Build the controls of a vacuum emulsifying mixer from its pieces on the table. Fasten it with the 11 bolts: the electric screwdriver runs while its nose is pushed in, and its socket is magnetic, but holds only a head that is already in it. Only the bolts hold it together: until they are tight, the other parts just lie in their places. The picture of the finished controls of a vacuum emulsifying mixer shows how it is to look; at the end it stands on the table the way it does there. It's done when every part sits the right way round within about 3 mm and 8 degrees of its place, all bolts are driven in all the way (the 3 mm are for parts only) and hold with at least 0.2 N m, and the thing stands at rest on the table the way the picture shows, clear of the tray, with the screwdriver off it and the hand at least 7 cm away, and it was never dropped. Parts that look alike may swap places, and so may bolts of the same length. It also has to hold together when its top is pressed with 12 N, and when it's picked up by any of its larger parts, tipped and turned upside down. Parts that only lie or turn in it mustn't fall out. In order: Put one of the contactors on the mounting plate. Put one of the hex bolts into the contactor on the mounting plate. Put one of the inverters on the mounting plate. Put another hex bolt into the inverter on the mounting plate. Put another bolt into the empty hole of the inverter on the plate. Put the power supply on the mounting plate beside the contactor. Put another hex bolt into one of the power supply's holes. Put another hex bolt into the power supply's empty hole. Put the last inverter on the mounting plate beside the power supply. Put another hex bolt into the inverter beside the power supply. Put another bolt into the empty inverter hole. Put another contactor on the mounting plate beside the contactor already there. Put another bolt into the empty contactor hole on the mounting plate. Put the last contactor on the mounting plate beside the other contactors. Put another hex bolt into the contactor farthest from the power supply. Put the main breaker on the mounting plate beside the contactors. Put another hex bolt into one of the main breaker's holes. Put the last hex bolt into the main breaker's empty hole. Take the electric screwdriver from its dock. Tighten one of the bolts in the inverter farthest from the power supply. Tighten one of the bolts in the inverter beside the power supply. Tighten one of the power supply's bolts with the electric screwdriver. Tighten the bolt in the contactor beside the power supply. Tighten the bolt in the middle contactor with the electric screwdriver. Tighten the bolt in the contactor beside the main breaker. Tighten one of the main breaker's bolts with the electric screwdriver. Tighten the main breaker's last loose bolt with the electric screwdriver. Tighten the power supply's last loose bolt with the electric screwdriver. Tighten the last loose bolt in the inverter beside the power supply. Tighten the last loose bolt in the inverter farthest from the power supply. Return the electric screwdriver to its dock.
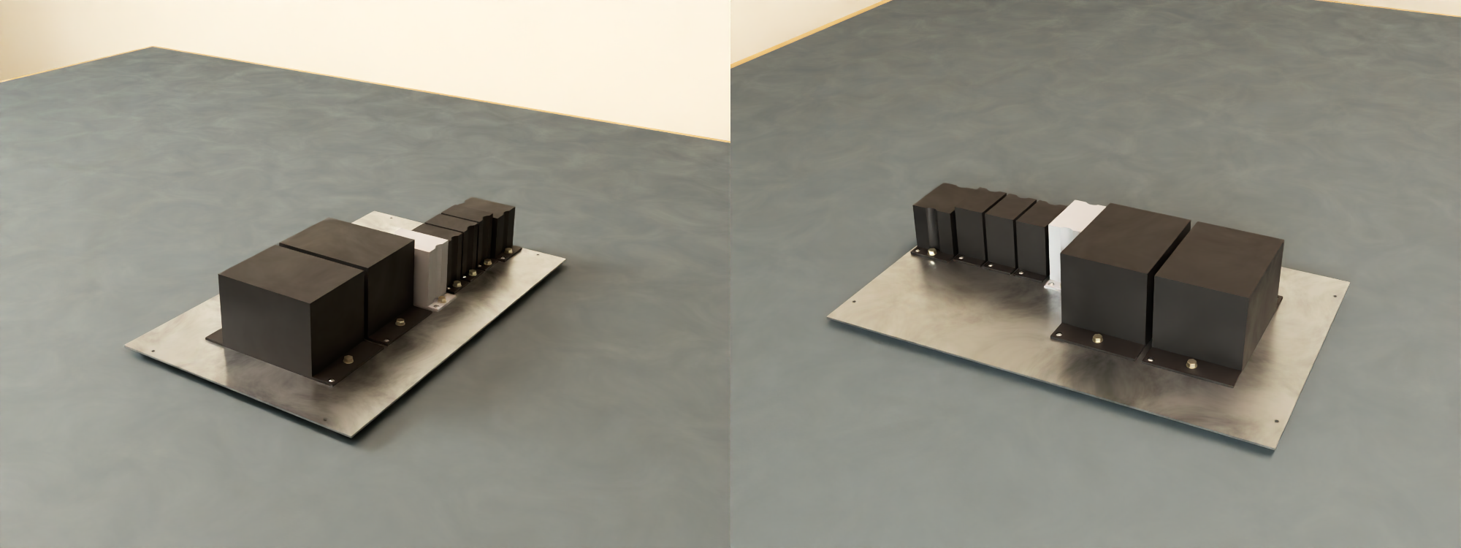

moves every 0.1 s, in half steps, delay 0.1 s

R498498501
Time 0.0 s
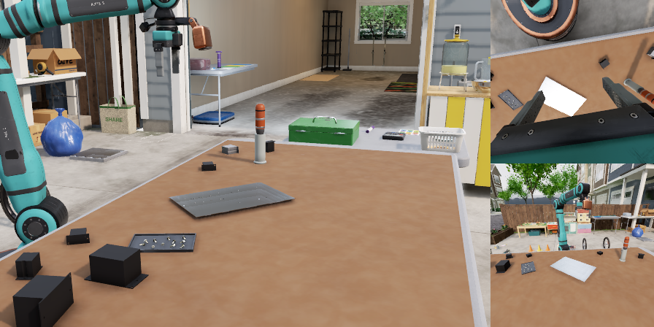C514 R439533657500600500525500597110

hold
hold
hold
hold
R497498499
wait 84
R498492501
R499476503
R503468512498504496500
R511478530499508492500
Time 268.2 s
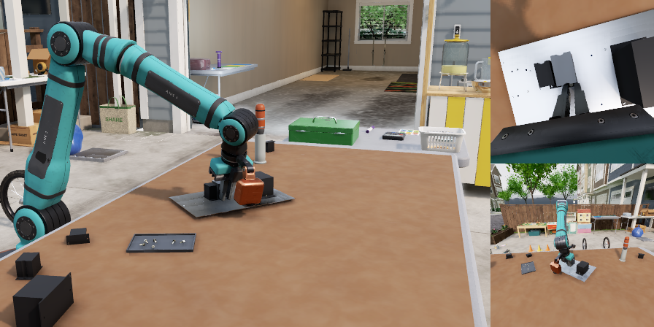C514 R484616604482593532587500549010

hold
hold
hold
hold
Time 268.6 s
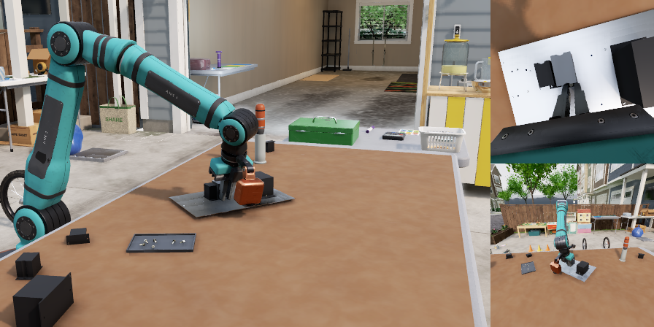C514 R484616604482593532587500549010

hold
hold
hold
hold
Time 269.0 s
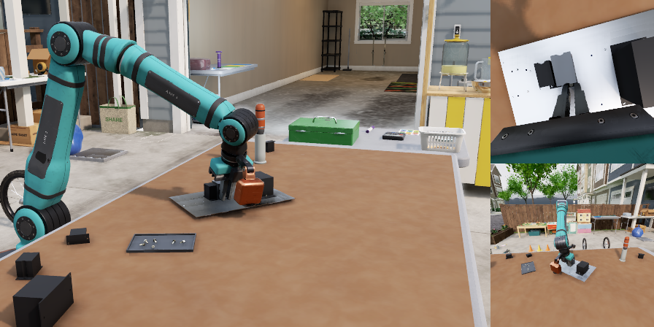C514 R484616604482593532587500549010

hold
hold
hold
hold
hold
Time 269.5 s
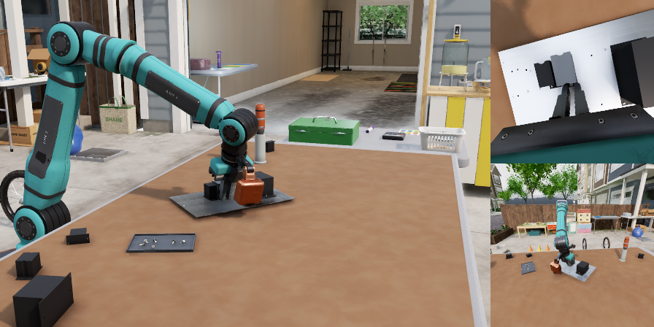C514 R484616604482593532587500549010

hold
hold
hold
hold
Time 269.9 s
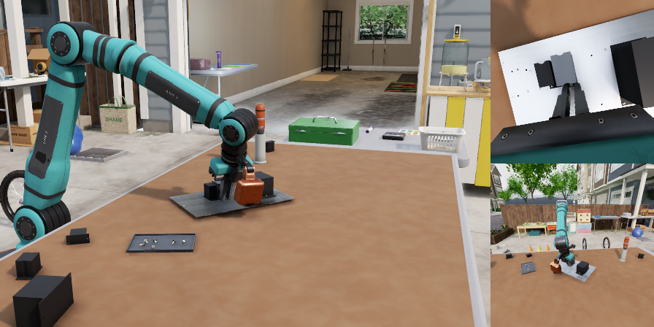C514 R484616604482593532587500549010

hold
hold
hold
hold
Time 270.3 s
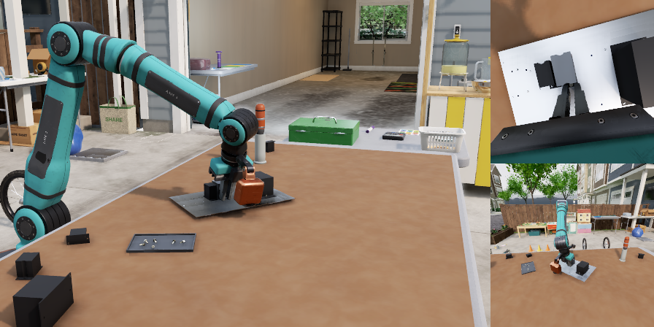C514 R484616604482593532587500549010

hold
hold
hold
hold
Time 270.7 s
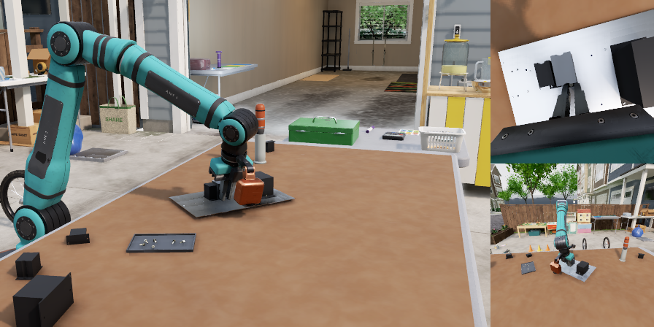C514 R484616604482593532587500549010

hold
hold
hold
hold
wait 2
